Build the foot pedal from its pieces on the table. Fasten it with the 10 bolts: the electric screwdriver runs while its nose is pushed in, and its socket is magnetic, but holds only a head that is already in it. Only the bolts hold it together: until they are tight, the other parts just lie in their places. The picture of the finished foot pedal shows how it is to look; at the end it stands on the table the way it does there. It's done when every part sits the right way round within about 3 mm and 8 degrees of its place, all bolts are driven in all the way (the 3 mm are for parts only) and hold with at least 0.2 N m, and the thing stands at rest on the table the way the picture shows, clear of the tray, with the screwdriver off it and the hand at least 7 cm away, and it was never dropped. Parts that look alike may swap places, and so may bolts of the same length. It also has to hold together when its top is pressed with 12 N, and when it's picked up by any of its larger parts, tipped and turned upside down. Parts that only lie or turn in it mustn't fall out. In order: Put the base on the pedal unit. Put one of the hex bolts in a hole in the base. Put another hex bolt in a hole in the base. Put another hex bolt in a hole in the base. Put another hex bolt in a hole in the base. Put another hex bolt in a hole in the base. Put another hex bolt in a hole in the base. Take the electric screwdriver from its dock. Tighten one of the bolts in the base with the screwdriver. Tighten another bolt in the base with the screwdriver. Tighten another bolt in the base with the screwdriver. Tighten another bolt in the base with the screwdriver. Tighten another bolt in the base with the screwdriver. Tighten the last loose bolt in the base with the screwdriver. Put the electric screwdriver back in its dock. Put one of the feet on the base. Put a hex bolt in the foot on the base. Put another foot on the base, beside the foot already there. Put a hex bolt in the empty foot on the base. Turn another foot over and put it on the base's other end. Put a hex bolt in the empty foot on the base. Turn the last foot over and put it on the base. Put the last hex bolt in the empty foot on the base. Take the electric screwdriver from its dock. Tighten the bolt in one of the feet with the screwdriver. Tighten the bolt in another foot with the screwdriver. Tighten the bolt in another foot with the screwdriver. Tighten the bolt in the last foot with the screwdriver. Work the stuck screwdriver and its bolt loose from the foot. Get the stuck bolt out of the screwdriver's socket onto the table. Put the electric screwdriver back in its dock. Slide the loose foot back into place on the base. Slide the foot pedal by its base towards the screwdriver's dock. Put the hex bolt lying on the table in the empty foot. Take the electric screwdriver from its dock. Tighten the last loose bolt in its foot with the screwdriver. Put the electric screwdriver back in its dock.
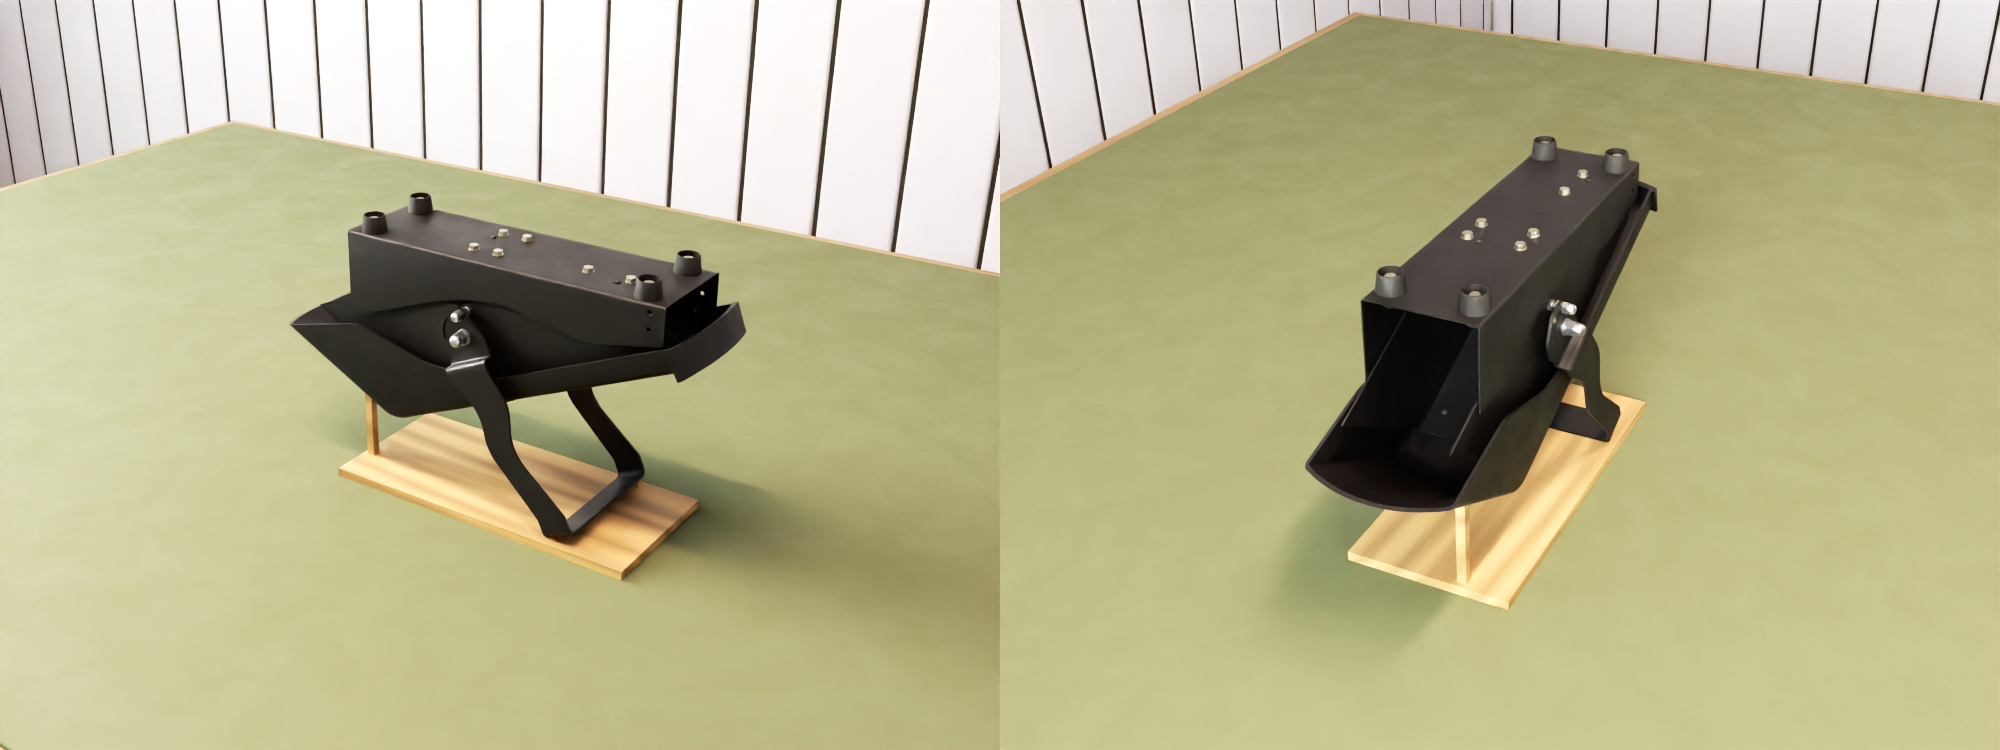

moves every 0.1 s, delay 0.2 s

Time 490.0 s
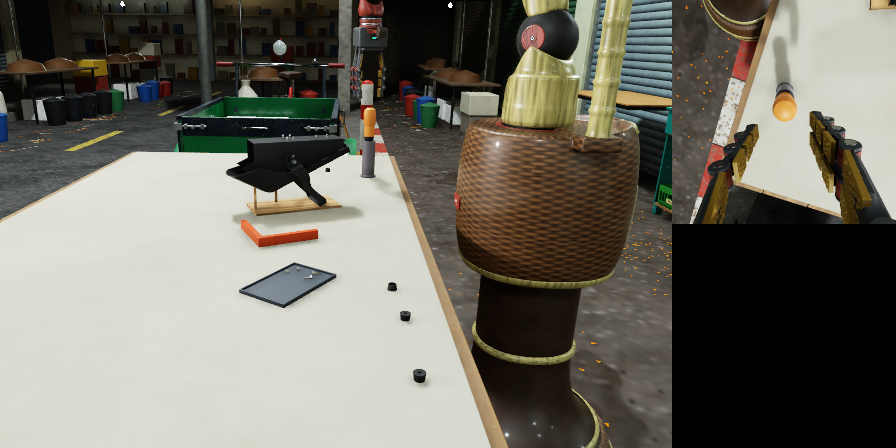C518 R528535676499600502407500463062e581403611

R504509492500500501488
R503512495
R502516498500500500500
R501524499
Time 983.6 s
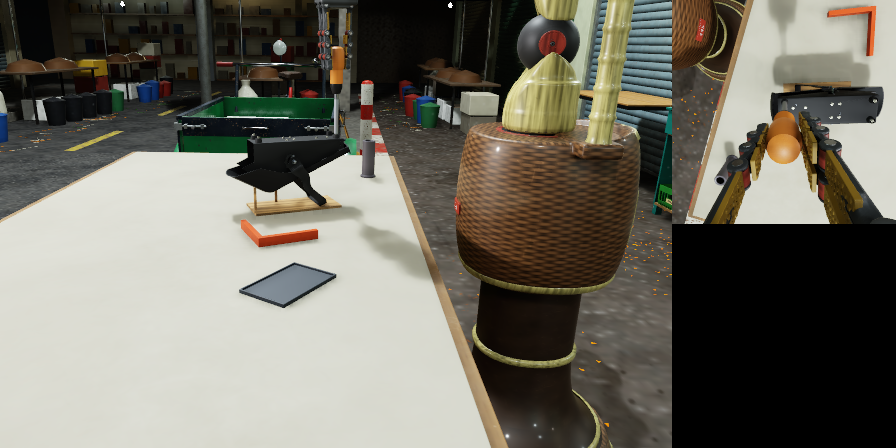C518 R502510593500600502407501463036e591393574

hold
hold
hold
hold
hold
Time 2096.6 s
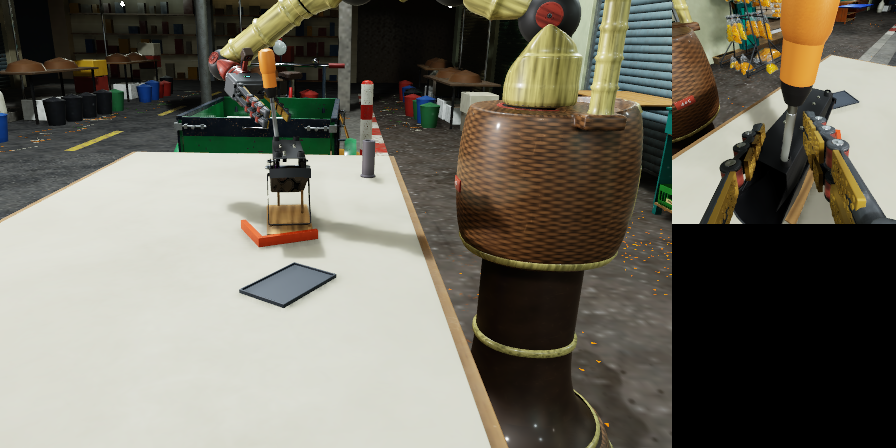C518 R466541583553540425419498441046e514463605

hold
hold
hold
hold
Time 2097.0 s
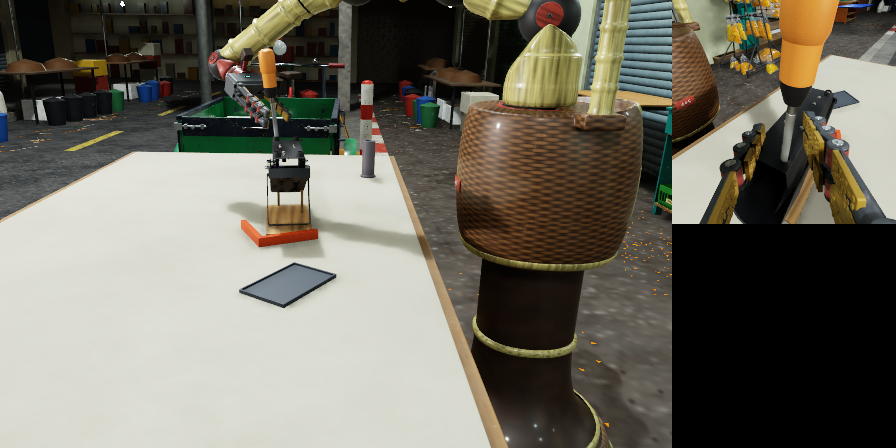C518 R466541583553540425419498441046e514463605

hold
hold
hold
hold
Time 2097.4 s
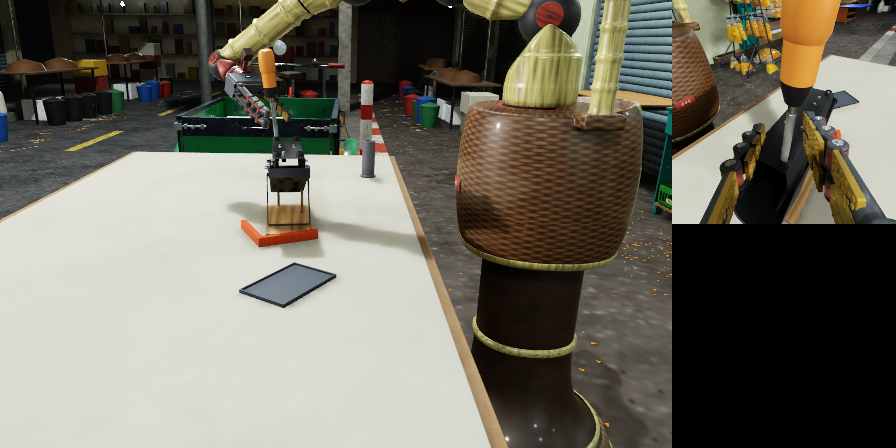C518 R466541583553540425419498441046e514463605

hold
hold
hold
hold
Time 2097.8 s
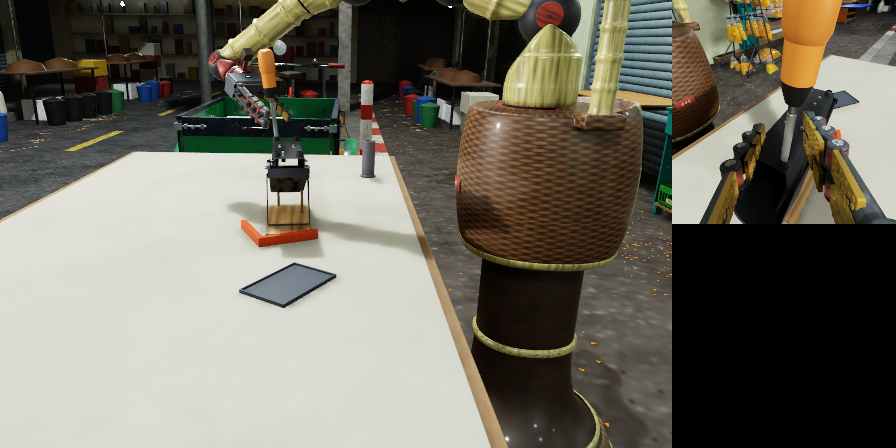C518 R466541583553540425419498441046e514463605

hold
hold
hold
hold
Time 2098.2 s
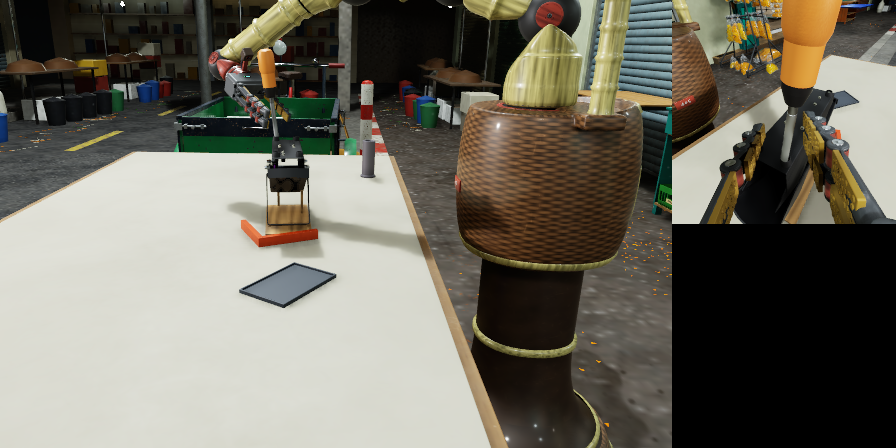C518 R466541583553540425419498441046e514463605

hold
hold
hold
hold
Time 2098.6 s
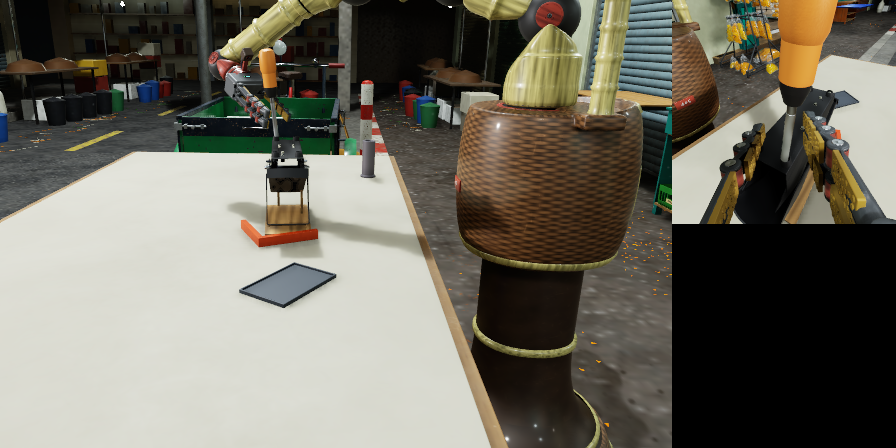C518 R466541583553540425419498441046e514463605

hold
hold
hold
hold
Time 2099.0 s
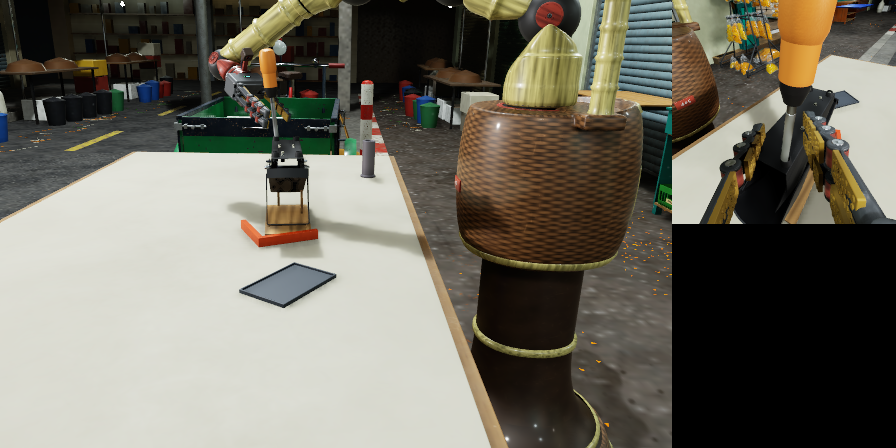C518 R466541583553540425419498441046e514463605

hold
hold
hold
hold
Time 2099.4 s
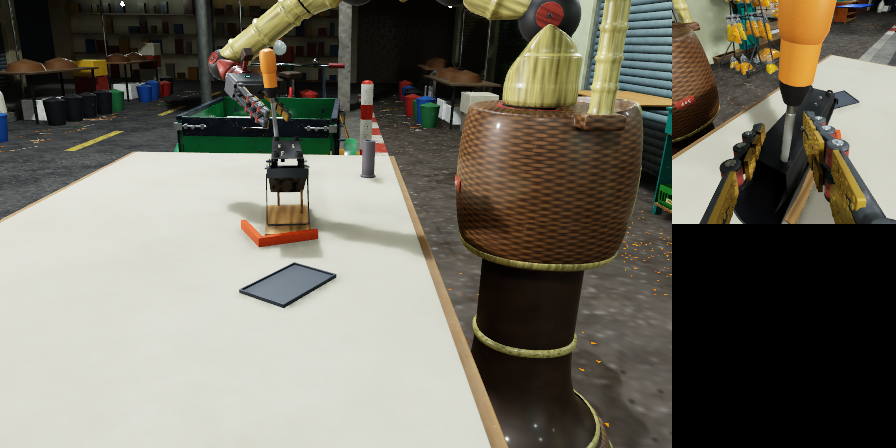C518 R466541583553540425419498441046e514463605

hold
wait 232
R501498499501502500504
R501498499502508499500
R501498499503514499500
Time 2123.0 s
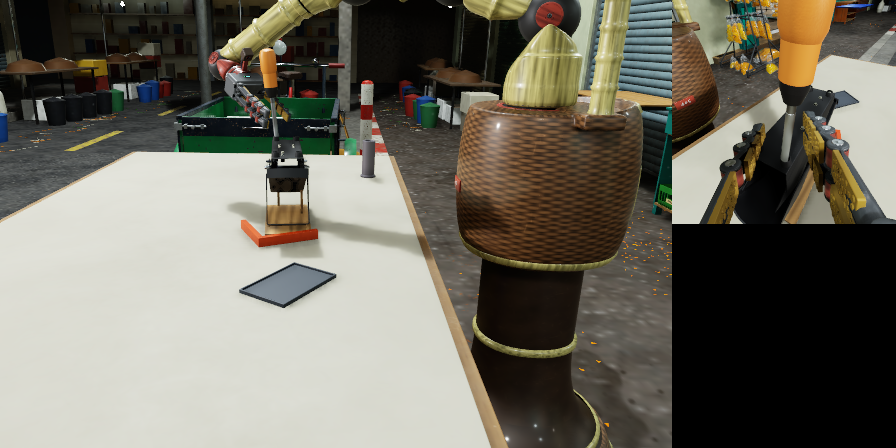C518 R466541583553540425419498441046e514463605

R502497500503518499500
R502497500504519499500
R501498500504518499500
R500498499504518499500
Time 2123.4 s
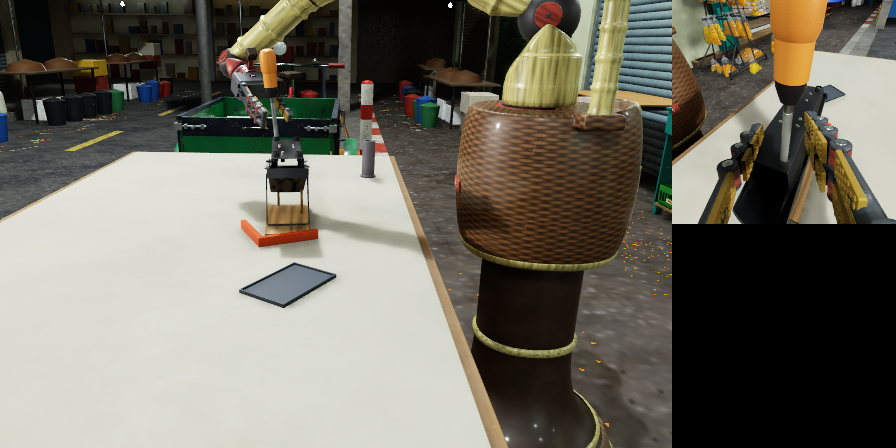C518 R466541583541542419411501455050e517456607

R500499498504518498500
R500497499504518498500
R501498499504517499500
R501497498504517499500
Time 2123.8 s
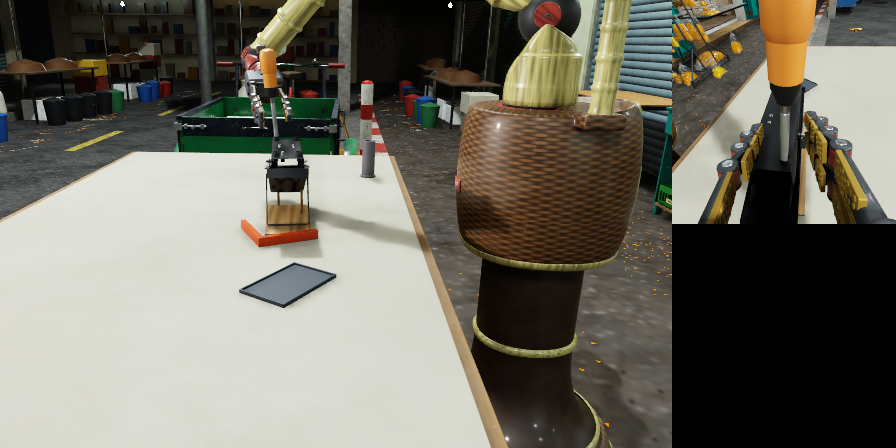C518 R466540582521545413402505479050e524444610

R501498498504518499500
R501498498504518498500
R501498498504518499500
R501498498504516499500
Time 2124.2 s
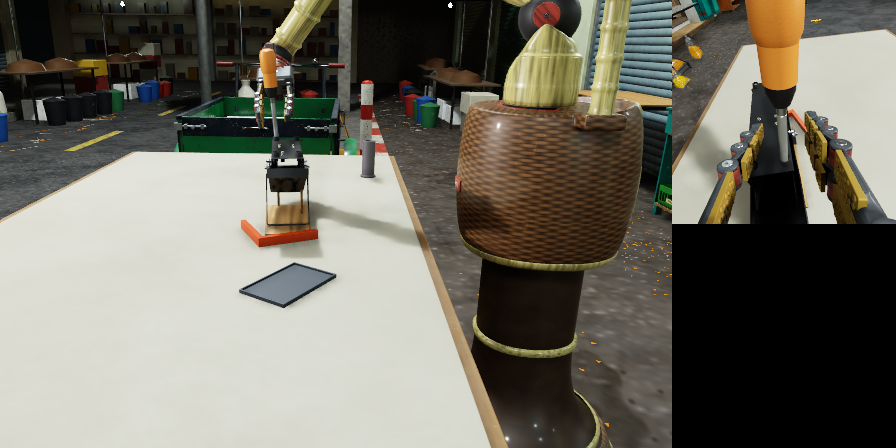C518 R465540581501549413400507503050e531434611

hold
R501498499501503499500
hold
hold
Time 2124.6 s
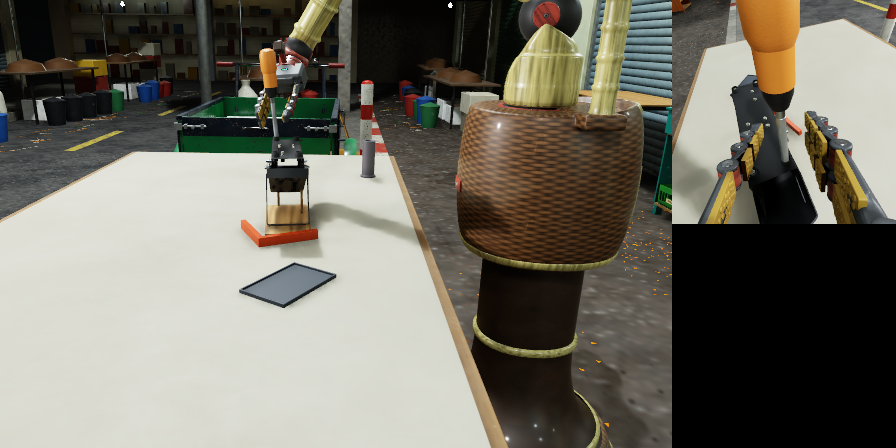C518 R465540580484553417403508524050e537426609

hold
hold
hold
hold
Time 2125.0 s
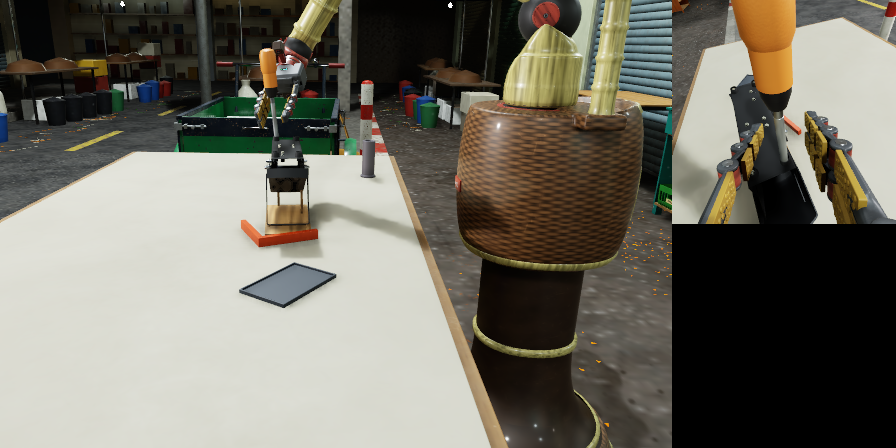C518 R465540580484553417403509524050e536426609

hold
hold
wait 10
R501498499501502501500
R502498499501508501500
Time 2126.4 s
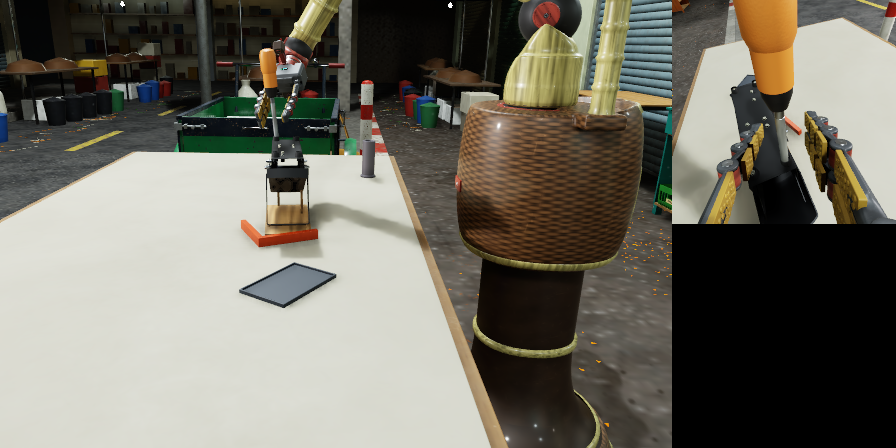C518 R465540580484553417403509524050e537426609

R502498499502514501500
R503498499502518500500
R502497498502518500500
R502498498502518500500
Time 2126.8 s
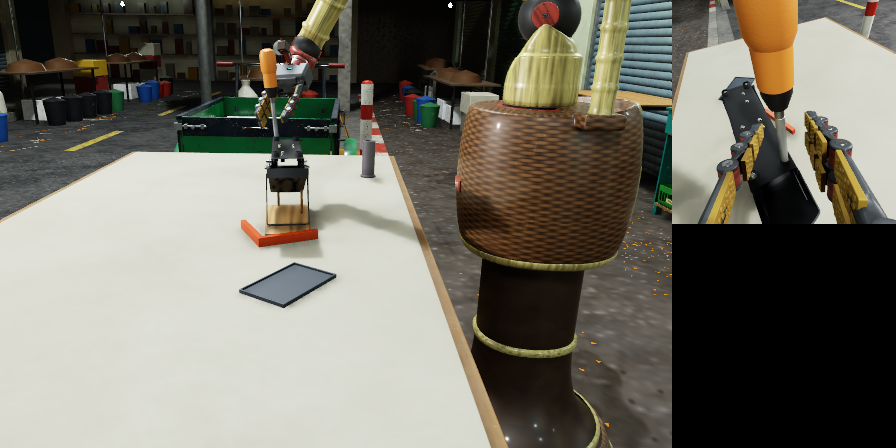C518 R465540580473554421407507537050e539422608

R501498498502518501500
R501498499502518501500
R502499499502518501500
R502498499503518500500
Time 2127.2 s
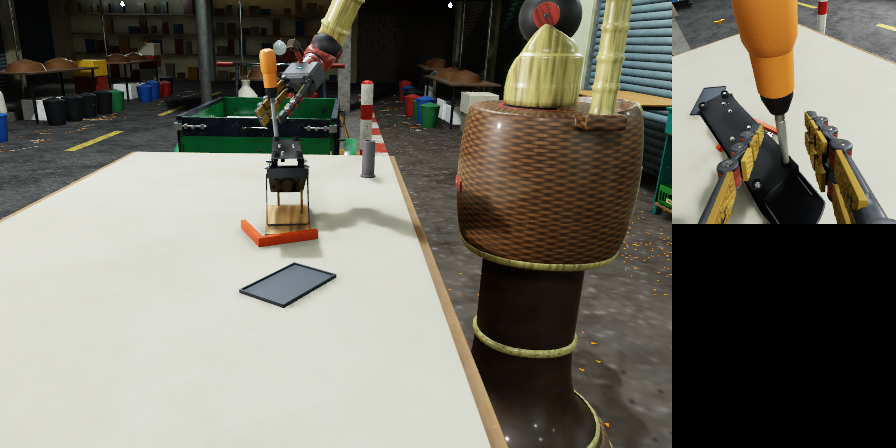C518 R464540579454556431419506559050e546415605

R502498499503518500500
R501498499502518501500
R501499499502518501500
R501499499502518501500
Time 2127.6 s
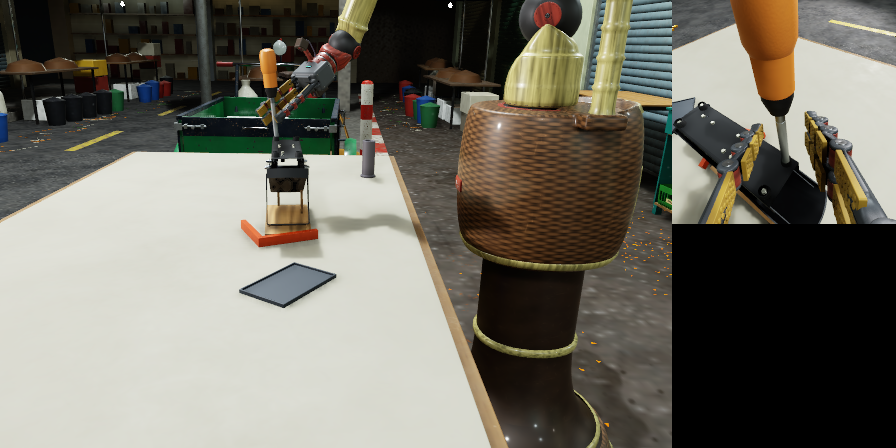C518 R464540579438557447436503577050e552410599

R502498498502516500500
hold
hold
hold
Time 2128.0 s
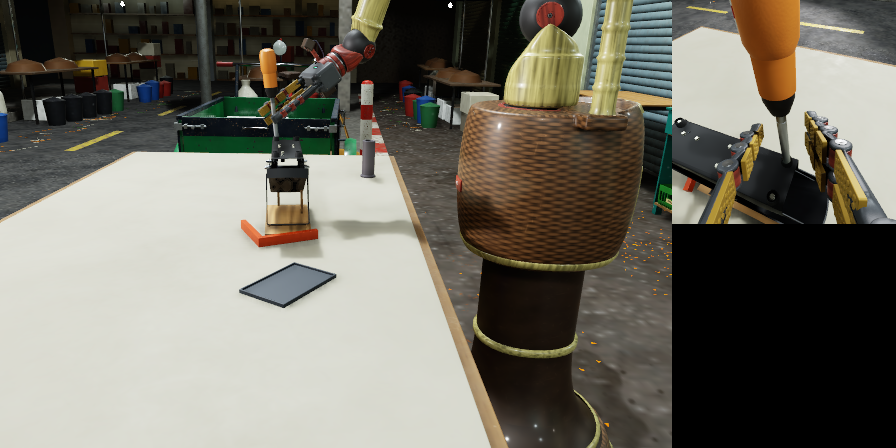C518 R464540578427558463456501590050e557407592

R500498501
hold
hold
hold
